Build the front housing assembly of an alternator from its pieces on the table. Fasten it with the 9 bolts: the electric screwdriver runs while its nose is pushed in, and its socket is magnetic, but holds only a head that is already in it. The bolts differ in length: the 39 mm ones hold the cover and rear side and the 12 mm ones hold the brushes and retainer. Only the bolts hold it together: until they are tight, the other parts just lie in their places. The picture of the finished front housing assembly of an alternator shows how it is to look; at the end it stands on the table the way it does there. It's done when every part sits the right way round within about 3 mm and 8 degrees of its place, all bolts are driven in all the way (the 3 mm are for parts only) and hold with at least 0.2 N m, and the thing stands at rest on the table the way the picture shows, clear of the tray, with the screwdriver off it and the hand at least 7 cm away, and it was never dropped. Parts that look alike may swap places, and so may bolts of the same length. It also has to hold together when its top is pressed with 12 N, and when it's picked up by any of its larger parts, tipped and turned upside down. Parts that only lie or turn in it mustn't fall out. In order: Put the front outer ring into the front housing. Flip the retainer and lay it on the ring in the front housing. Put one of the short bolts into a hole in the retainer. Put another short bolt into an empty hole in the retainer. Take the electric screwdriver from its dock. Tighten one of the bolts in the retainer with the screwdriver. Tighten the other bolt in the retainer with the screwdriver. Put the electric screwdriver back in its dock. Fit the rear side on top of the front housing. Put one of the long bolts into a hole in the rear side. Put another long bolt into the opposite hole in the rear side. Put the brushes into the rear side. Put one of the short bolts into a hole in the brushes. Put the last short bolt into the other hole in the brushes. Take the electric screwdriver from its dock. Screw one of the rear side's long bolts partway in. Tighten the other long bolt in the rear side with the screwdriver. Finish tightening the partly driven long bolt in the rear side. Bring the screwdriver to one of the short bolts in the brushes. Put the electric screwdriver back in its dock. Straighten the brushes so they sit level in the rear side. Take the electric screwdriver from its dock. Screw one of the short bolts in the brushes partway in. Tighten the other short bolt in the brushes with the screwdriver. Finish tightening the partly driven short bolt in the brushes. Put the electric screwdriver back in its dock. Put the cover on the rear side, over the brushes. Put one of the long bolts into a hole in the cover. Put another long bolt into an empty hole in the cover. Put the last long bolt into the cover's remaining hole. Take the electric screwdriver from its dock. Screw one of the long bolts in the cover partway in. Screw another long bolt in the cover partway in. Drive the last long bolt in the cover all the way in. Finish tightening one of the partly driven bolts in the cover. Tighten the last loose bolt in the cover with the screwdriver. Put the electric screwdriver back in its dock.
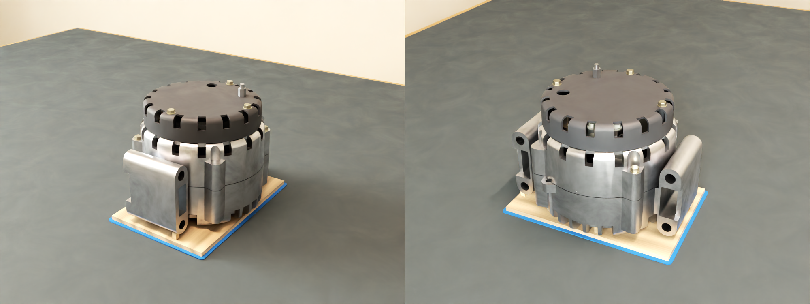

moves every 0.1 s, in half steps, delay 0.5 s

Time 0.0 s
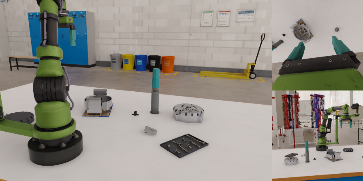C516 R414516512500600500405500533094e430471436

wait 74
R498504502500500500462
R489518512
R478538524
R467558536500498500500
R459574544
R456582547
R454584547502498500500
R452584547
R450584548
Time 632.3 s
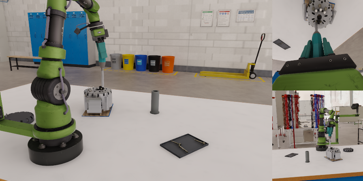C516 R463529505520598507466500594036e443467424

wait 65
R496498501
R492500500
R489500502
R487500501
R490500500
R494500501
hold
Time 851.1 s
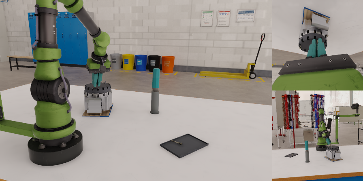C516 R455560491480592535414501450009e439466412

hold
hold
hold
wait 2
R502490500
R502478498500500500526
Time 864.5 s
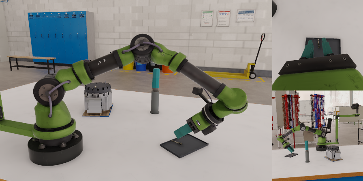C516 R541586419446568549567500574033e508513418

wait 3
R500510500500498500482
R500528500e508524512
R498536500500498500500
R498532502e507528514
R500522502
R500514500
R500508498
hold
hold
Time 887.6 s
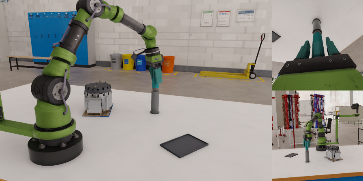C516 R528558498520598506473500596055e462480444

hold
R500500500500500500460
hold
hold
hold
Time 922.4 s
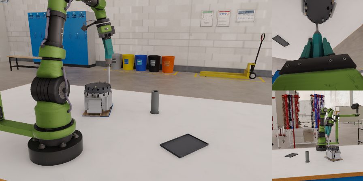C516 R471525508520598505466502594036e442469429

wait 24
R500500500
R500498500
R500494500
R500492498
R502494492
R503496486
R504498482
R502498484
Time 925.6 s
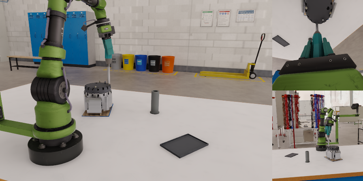C516 R470525508520598505466502594036e442469429

hold
R500498498
hold
hold
hold
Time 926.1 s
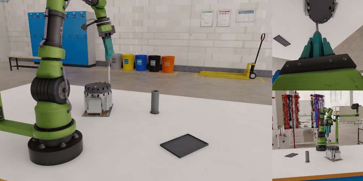C516 R471525505520598505466502594036e441468427

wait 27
R499498504
R500498510
R499498514
R497498514
R496498509
R496500507
hold
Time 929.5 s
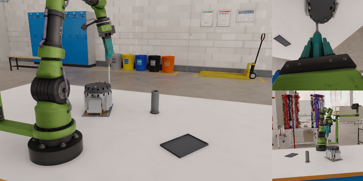C516 R471525505520598505466502594036e441468426

R500500502
hold
hold
hold
hold
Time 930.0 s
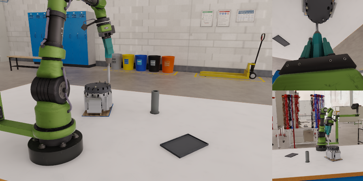C516 R471525508520598505466502594036e442469429

R500500498
R500502498
hold
R500500500
R500502500
R500504500
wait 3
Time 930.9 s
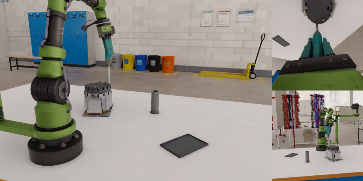C516 R471525508520598505466502594036e442469429

hold
hold
hold
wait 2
R500506500
hold
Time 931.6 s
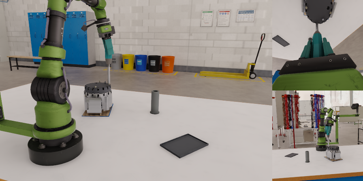C516 R471525508521598506466502594036e442469429

R500508498
hold
hold
hold
hold
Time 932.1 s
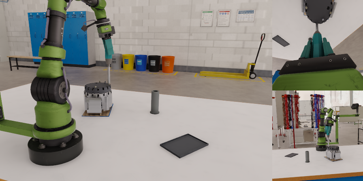C516 R471526508521598506466502594036e442469429

hold
hold
hold
hold
hold
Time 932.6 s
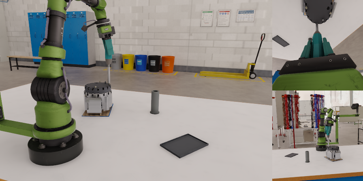C516 R471526508520598506466501594036e442469429

hold
R500502500
R500498500
R500494498
R500492498
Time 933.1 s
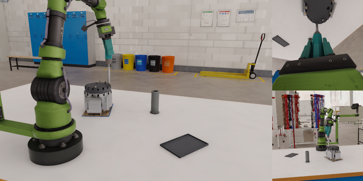C516 R471526508520598506466501594036e442469429

hold
hold
hold
hold
hold
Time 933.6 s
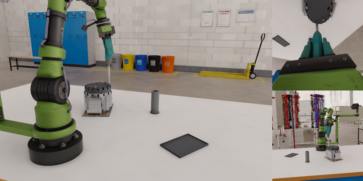C516 R471525508520598505466502594036e442469429

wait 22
R500488502
R495472503
R481470510
R458482523
R441494532
R437498535
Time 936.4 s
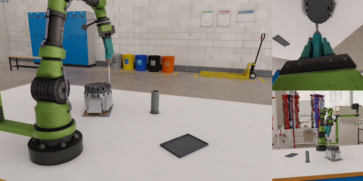C516 R471525508520598505466502594036e442469429

R444502530
R458506521
R475506511
R491502504
R498500502
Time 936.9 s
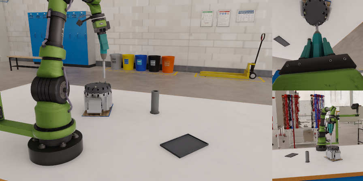C516 R463520512520598505466502594036e441470432

hold
hold
hold
hold
hold
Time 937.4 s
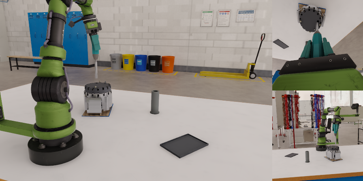C516 R453521517520598505466502594036e439471436

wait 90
R503502505
R506504510
R508504510
R508504510
R509506512
R509506512
R508506510
R508504510
R505506507
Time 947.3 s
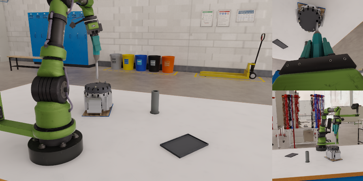C516 R454522519520598505466502594036e439472438

R501504504
R500502502
hold
hold
hold
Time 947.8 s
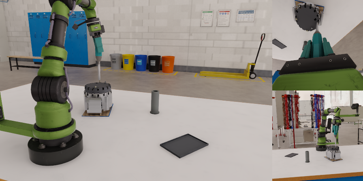C516 R457524522520598505466502594036e440473441

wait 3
R500500500
R500502500
R500502500
R500504498
hold
R500504500
hold
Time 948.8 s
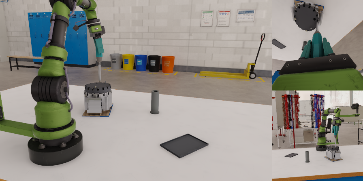C516 R457525522520598506466502594036e440474442

hold
hold
hold
hold
hold
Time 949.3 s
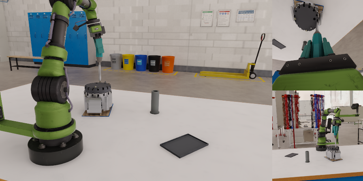C516 R457525522520598506466501594036e440473441

R500506500
R500508498
R500508498
R500508498
hold
hold
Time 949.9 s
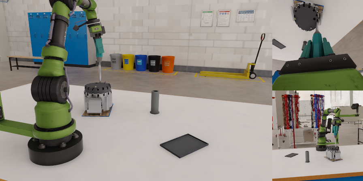C516 R457525522520598506466501594036e440473441

R498508500
hold
hold
hold
hold
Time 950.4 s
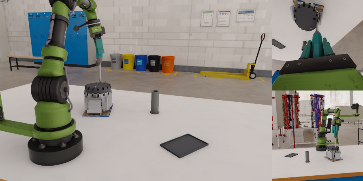C516 R457526522520598506466501594036e440473441

hold
hold
R500504500
R500498498
R500496498
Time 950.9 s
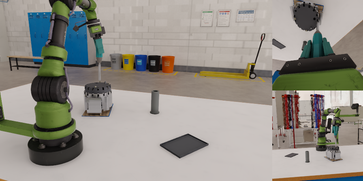C516 R457526522521598506466501594036e440473441

R500492498
R500488500
hold
hold
hold
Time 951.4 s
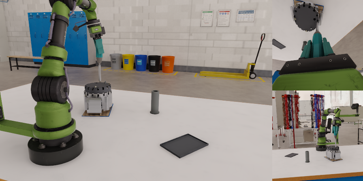C516 R457526522520598506466501594036e440473441

hold
hold
hold
hold
hold
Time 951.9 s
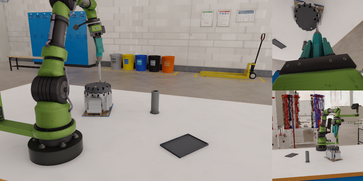C516 R457524522520598505466502594036e440473442

hold
hold
hold
hold
hold
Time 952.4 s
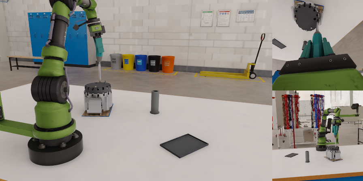C516 R457524522520598505466502594036e440473442

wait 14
R501498494
R501496486
R502496482
R502496484
R502498490
R501498496
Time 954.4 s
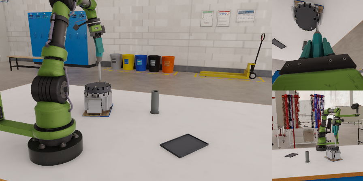C516 R457524522520598505466502594036e440473442

hold
hold
hold
hold
hold
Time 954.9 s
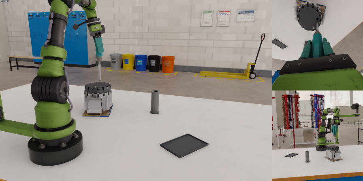C516 R458524518520598506466502594036e440472438

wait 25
R499498504
R498500510
R497500512
R497500514
R497500512
R498500508
R499500504
R500500502
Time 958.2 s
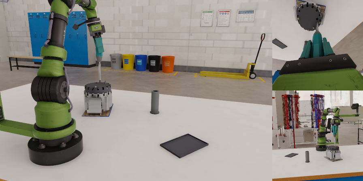C516 R457524519520598505466502594036e440472439

hold
hold
hold
hold
hold
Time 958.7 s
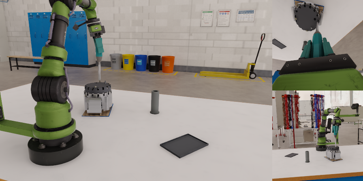C516 R457525522520598505466502594036e440473441

R500500500
hold
R500502500
hold
R500502500
hold
R500504500
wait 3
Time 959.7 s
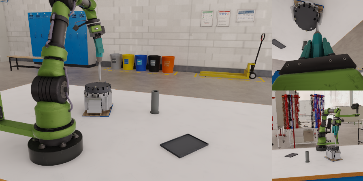C516 R457525522521598506466501594036e440473441

hold
hold
R500502500
R500498498
R500496498
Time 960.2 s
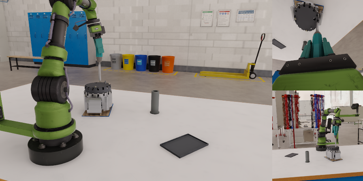C516 R457525522520598506466502594036e440473441

hold
hold
R500500500
R500502502
hold
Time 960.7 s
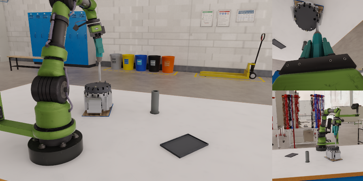C516 R457525522520598506466502594036e440473441

R500504500
hold
hold
hold
hold
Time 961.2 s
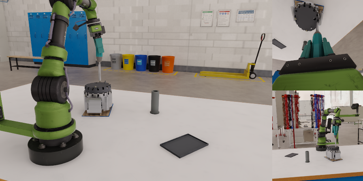C516 R457525522520598505466502594036e440473441

hold
hold
hold
hold
hold
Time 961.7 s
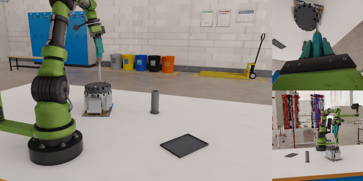C516 R457525522520598506466501594036e440473441

hold
hold
hold
hold
hold
hold
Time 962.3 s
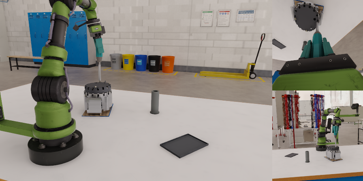C516 R457525522520598506466502594036e440473441

hold
hold
hold
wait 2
R500502500
hold
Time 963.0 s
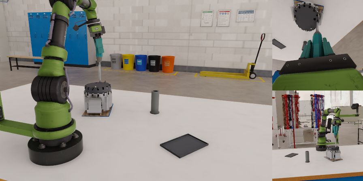C516 R457525522520598506466502594036e440473441

hold
hold
hold
hold
hold
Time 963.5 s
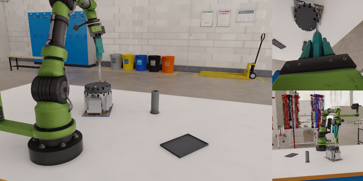C516 R457525522520598506466502594036e440473441

hold
hold
R500500500
R500496500
R500494500498502500500
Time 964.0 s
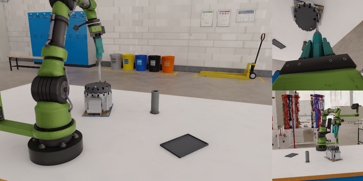C516 R457525522520598506466502594036e440473441

R500492500500504500500
R500494498500510500500
R500496498500516500500
R500498498500522500500
R500498498500528500500
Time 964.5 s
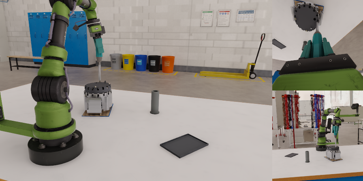C516 R457525522520598505466502594036e440473442

R500498498500530500500
R498498500500528500500
R498498498500524500500
R500498498500518500500
R500498500500512500500
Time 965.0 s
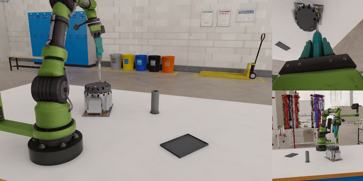C516 R457524522521598502478502597036e440474443

hold
hold
hold
hold
hold
